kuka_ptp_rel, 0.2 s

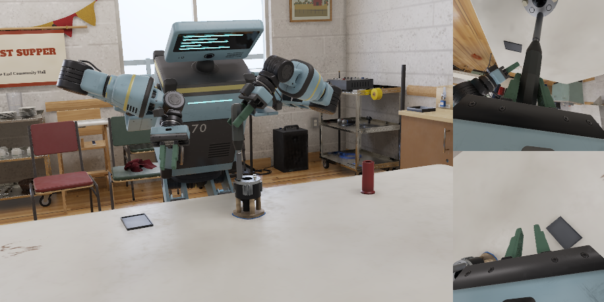R joints 149 44 -120 130 -119 81 114, 511 -235 937, 58 -24 -78, -40 -91 -2, 23. L joints 116 22 -65 88 -78 70 -23, 552 -37 1053, 5 -71 -70, 100 6 1, 32. Torso joints 360. Base. Camera 1865 -479 1247, -94 29 -20, 31 95 -5

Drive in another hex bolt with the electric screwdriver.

L: PTP_REL {A1 -0.18, A2 0.03, A3 -0.06, A4 0.03, A5 -0.09, A6 -0.12, A7 -0.10}
L: GRIP(0.1)
